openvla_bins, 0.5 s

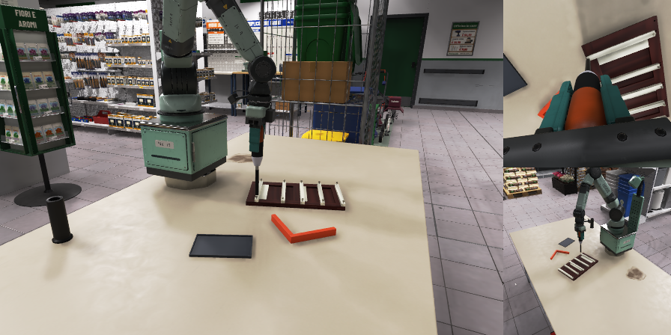R 15 -65 990, -6 94 33, 30 -30 90, 36. Camera 450, 0 -95 -32

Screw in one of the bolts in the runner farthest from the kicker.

127 132 130 128 128 128 4
